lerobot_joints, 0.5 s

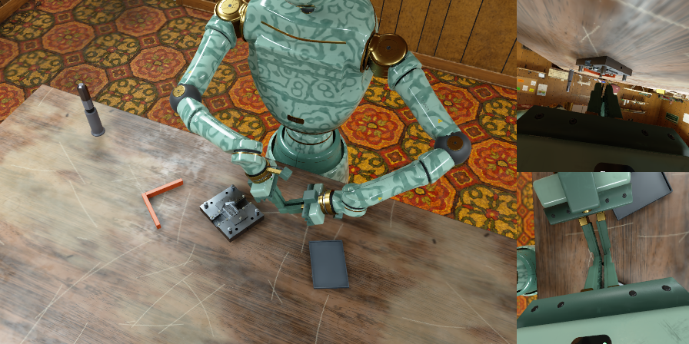R joints 84 7 -77 79 111 -90 -8, 508 90 100, -9 41 -91, 98 20 0, 6. L joints 74 55 -89 103 146 -30 108, 506 102 78, 19 -89 -42, 98 21 0, 7. Torso joints 241. Base. Camera 1304 407 1279, -57 -27 -77, -41 91 -2
{"right_j1.pos": 84.0, "right_j2.pos": 7.3, "right_j3.pos": -77.2, "right_j4.pos": 79.0, "right_j5.pos": 110.6, "right_j6.pos": -89.9, "right_j7.pos": -7.9, "right_grip.pos": 6, "left_j1.pos": 73.9, "left_j2.pos": 55.0, "left_j3.pos": -89.1, "left_j4.pos": 102.9, "left_j5.pos": 145.7, "left_j6.pos": -30.2, "left_j7.pos": 108.4, "left_grip.pos": 7, "t1.pos": 241.3, "forward.pos": 0.0, "left.pos": 0.0, "turn_left.pos": 0.0}

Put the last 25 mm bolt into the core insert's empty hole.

{"right_j1.pos": 84.3, "right_j2.pos": 9.3, "right_j3.pos": -76.4, "right_j4.pos": 79.2, "right_j5.pos": 114.6, "right_j6.pos": -93.4, "right_j7.pos": -13.4, "right_grip.pos": 0, "left_j1.pos": 78.2, "left_j2.pos": 60.9, "left_j3.pos": -90.3, "left_j4.pos": 107.7, "left_j5.pos": 136.4, "left_j6.pos": -34.8, "left_j7.pos": 115.1, "left_grip.pos": 43, "t1.pos": 242.0, "forward.pos": -0.1, "left.pos": -0.2, "turn_left.pos": 0.0}
